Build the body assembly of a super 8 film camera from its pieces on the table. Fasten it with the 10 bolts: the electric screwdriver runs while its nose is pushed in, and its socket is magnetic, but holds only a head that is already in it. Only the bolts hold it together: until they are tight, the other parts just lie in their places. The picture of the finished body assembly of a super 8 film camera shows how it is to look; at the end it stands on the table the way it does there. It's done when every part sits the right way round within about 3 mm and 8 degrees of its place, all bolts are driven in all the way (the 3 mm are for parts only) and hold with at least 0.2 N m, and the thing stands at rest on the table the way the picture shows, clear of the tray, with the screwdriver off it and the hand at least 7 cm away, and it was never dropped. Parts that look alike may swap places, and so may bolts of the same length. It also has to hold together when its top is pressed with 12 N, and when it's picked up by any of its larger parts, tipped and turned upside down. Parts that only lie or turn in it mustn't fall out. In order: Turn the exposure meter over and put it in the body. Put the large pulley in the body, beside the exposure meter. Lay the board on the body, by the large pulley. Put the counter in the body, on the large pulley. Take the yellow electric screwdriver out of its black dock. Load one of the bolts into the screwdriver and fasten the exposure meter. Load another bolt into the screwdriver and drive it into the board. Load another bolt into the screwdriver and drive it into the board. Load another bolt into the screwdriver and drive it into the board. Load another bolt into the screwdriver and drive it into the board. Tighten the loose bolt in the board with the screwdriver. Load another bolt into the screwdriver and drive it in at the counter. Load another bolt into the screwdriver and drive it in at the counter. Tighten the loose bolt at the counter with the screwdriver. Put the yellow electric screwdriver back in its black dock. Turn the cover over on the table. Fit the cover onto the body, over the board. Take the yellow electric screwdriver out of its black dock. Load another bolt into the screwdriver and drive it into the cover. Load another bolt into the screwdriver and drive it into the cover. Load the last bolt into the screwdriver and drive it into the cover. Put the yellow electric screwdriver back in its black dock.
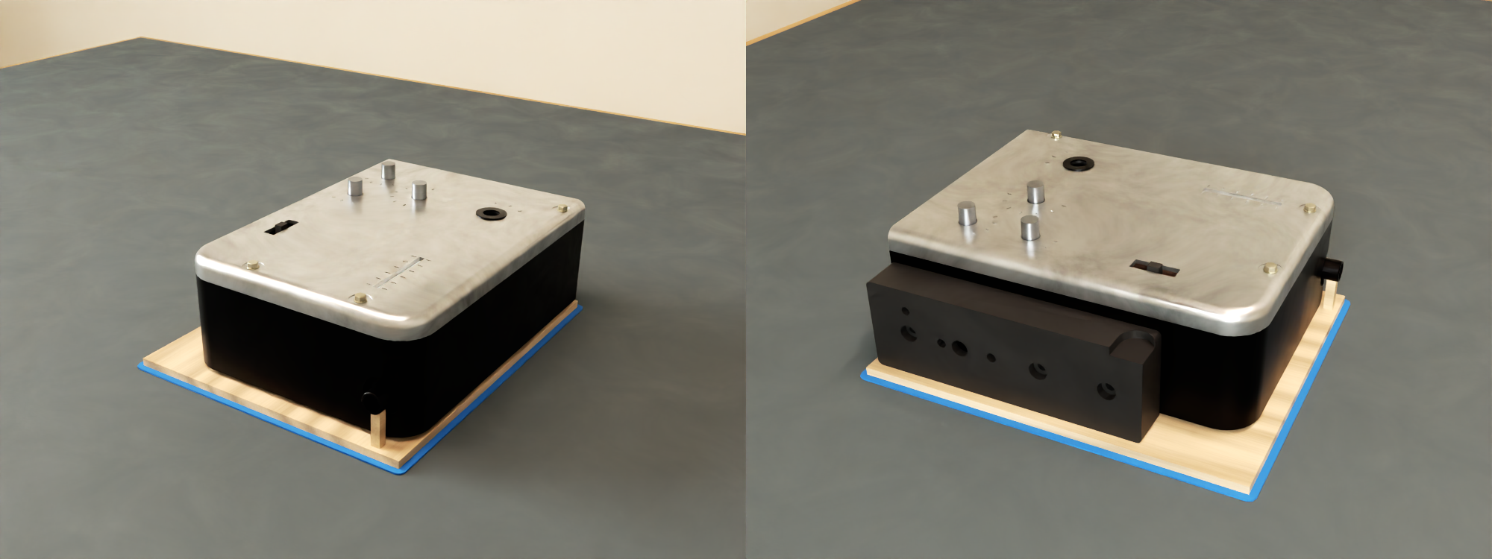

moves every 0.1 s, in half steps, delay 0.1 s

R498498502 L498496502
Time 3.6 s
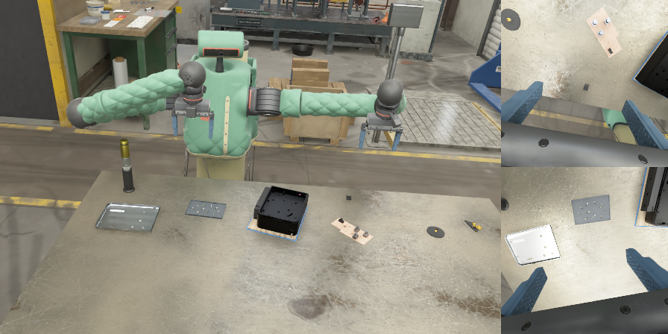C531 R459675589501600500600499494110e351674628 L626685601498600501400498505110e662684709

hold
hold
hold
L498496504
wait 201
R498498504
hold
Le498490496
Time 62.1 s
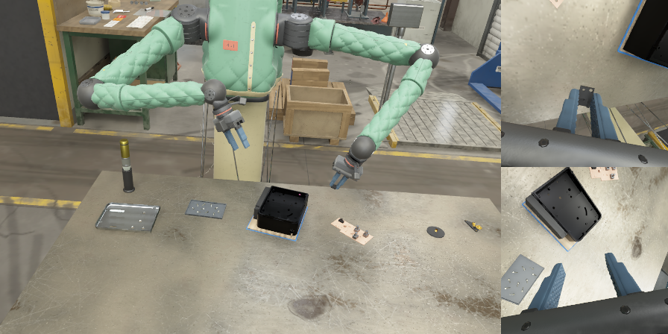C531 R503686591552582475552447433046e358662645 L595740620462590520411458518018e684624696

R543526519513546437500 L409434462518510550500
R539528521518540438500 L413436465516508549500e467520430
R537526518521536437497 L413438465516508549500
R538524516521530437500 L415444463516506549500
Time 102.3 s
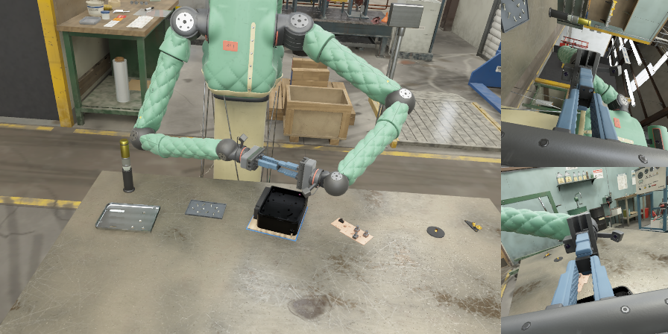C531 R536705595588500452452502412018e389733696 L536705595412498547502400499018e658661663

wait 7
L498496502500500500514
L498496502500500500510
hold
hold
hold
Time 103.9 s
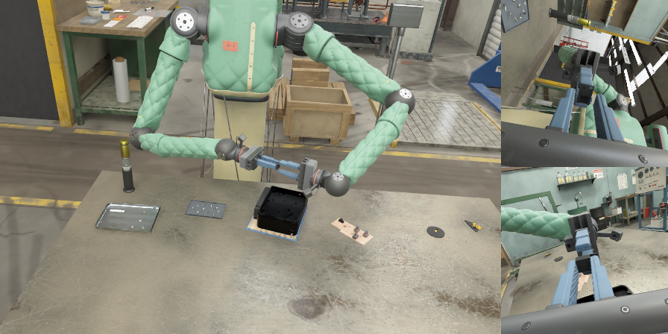C531 R535705596588501452452503412018e388733696 L537705594412498547502400499028e658661664

R496514497508498524500 L551502486499500494500e501526518
R510526488514498539500 L565506485498500489504e504526523
R521534473520498552500 L577510487495500483500e508524528
R529542462526498563500 L589514489494500477500
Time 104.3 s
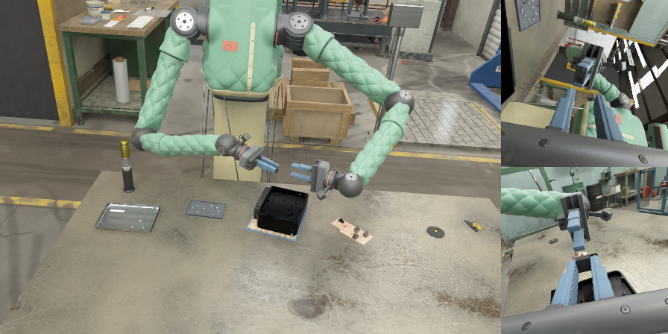C531 R535709594586522454453499412018e390733694 L550706591412504547496400500028e660665669

R534546457527496569500 L599518492495498471500
R537550462529494570500 L598518496493498468500
R537548464529494570500 L598518498491498466500
R536546465531492572500 L602518495491498466500
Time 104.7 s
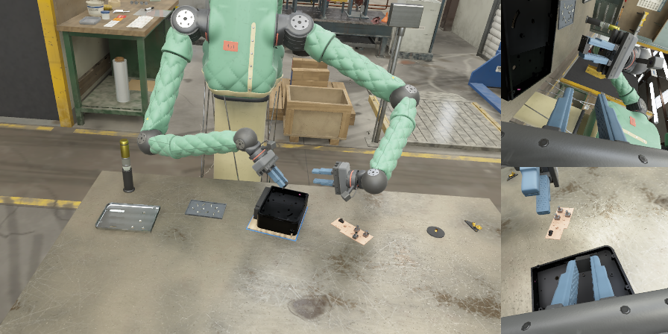C531 R543721585564568466458495410018e403724671 L571710589414525545475403505032e666661675

R534546467531492570500 L602520495493498466500
R532544465531492568500 L604520495491496466500
R527542470529492560500 L600520496491496468500e514470511
R520540477524494549500 L598522498491496468504
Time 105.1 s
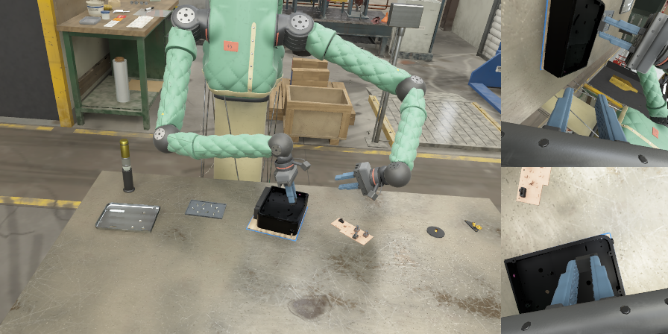C531 R551731577523597488466496406018e426705645 L594716587422547540452413509032e672653681

R513536484517496533500 L597522500491496466500
R506528489509496520500 L601524503491496466500
R501520496504498511500 L601524501491494468500
R498512500 L600528496489494468500e505486505
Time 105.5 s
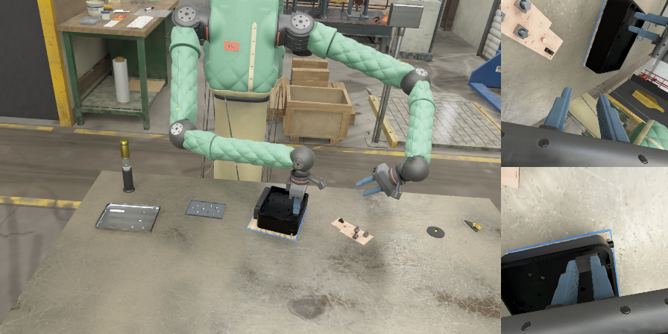C531 R554739573501600500470500405018e442695637 L616722586434566535433427512036e677646686

R500508502 L600530494489494468500
R500502502 L600528494489494470500
L600530496489492470503
L598530496489492470500
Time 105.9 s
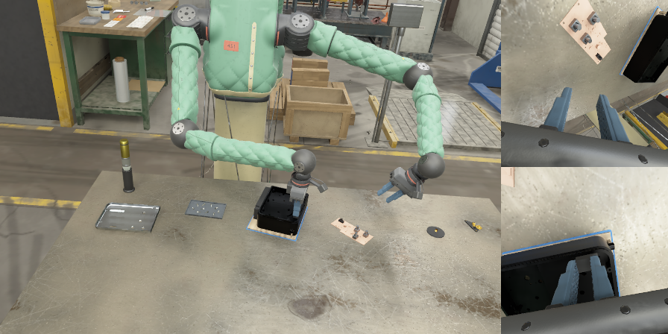C531 R554741573500600500470500405018e444695636 L638728585449582526418444513036e680642691

L596532496489492468495
L594530495489492470500e497498493
Re518502501 L596530494489492470500
L601532493487492469500
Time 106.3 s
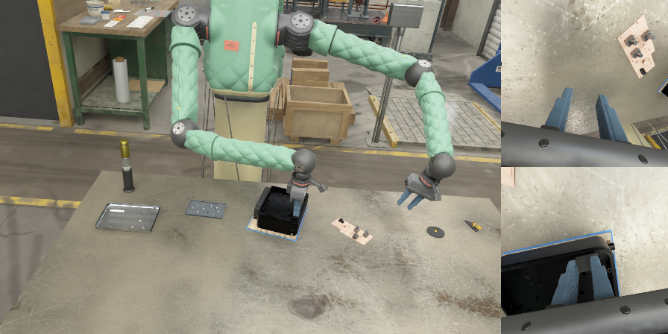C531 R555741573500600500470500405018e444695637 L659736583467593517407464511034e681639694

L600536494487492469500e495512491
L599532492487492471500
L590530493486492473500
L584528496488494476500
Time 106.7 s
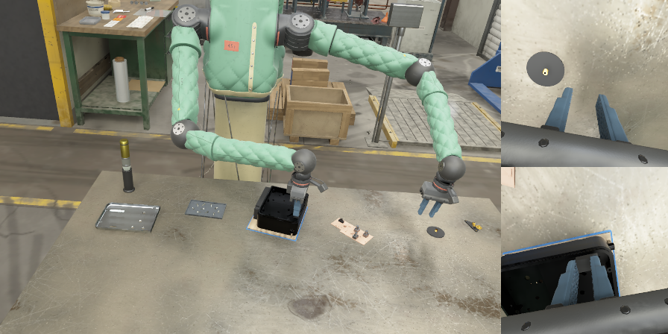C531 R555741573500600500470500405018e444696637 L681743581486599506401486508034e682639696

L565520499491494480500
L544512501494496487500
L522506504495498493500
hold
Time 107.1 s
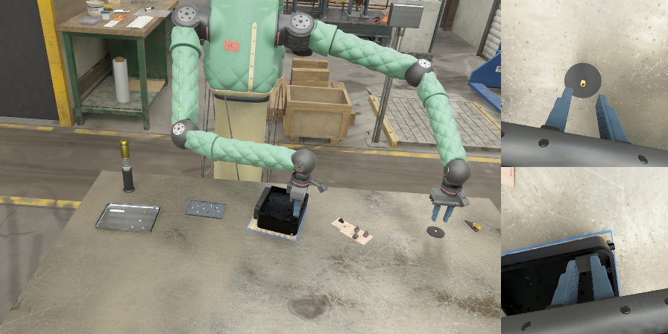C531 R555741573500600500470500405018e444696637 L694748581498600501400497505034e682640697

hold
L498494502
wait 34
R496500501
R494504499
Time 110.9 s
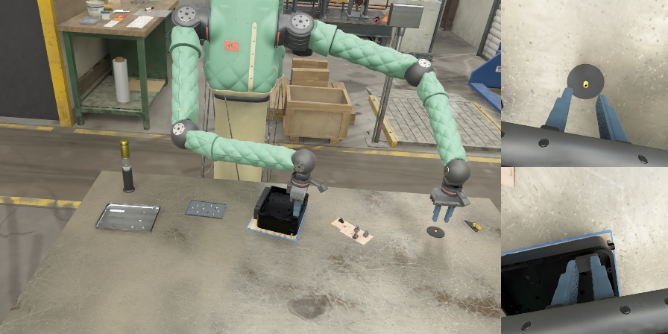C531 R554741573500600500470500405018e444696637 L694748581498600500400498505034e683640698

R492508497500502500500
R492512497
R492514499
R490520496500502500500
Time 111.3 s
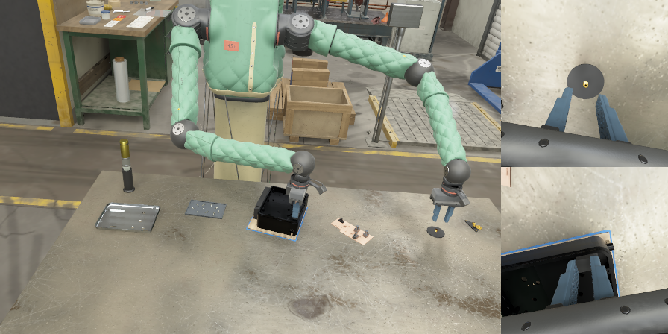C531 R554742572500600500469500405018e444696637 L694748581498600500400498505034e683639698

R490522496
R492522497
R492520497
R492520497
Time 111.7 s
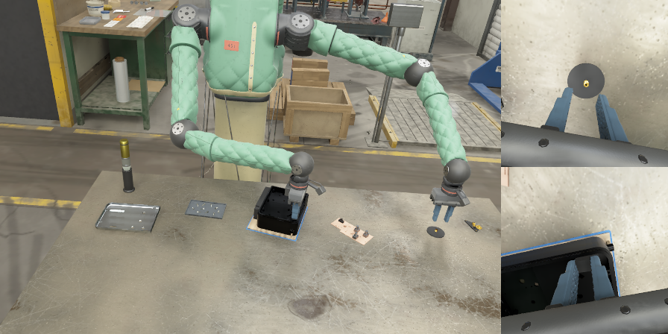C531 R554744572501600499469500405019e444696637 L694748581498600500400498505034e682640697

R492522497
R492524497
hold
hold
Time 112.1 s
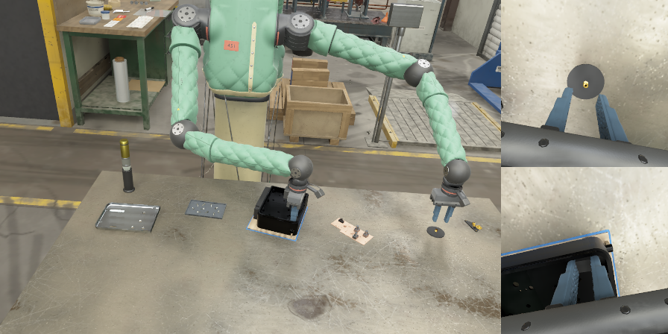C531 R553747572500600500468500405019e444697638 L694749581498600500400498505034e682640697

hold
hold
hold
hold
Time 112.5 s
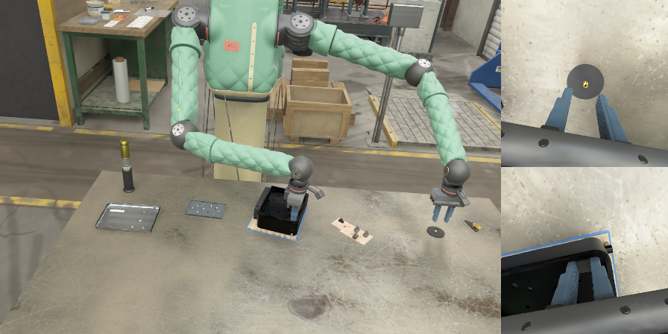C531 R553747571500600500468500405018e444697638 L694748581498600500400498505034e683640697

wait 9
R499498504
R499496504
R499494504
hold
hold
hold
R499498504
R499500504
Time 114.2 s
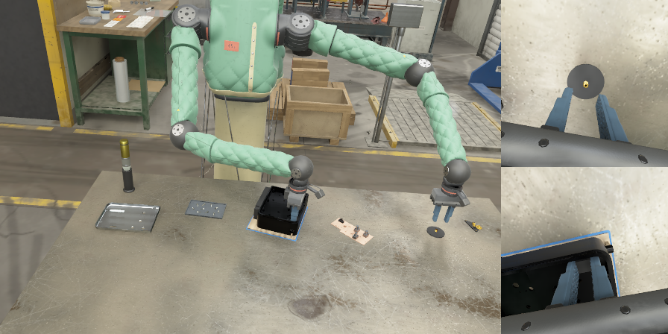C531 R553747572500600500468500405018e443697638 L694748581498600500400498505034e683639698

hold
R498498502
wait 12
R498498502500500500515
R498498502500500500506
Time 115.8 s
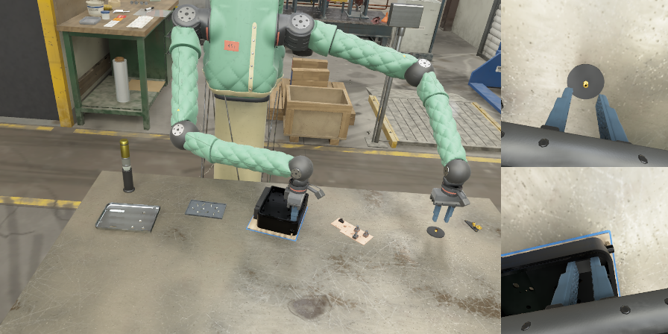C531 R553747572500600500468500405018e443697638 L694748581498600500400498505034e683640698

hold
R498496500
R500492502
R500488502
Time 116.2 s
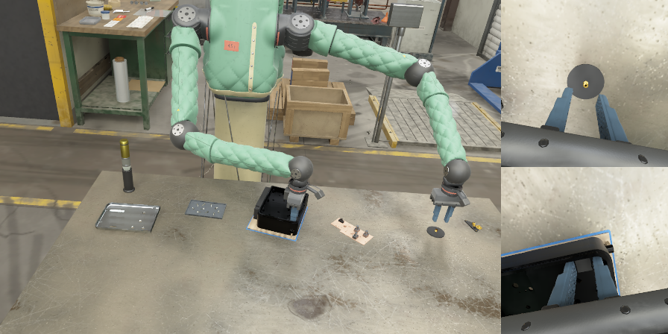C531 R553747572500600500468500405024e443697638 L694748581498600500400498505034e683640697

R498482502
R497476504
R497472504
R497468504
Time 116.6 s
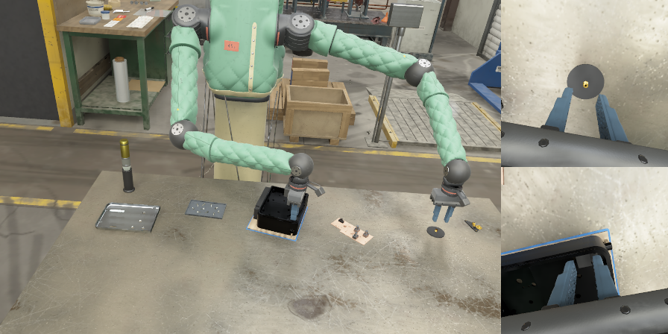C531 R553744572500600500468500405024e443696637 L694748581498600500400498505034e683639698

R499466504e517492495
R499472504
R500480502
R498486500
